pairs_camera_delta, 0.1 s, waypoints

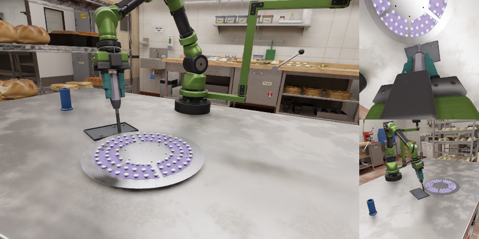R -198 -78 654, 8 99 14, -79 15 -60, 30. Camera 263, 5 -95 -30

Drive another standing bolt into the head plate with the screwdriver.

position x=+2 y=+1 z=+2 rotation rx=+0.5 ry=+0.1 rz=+0.5 grip=-30
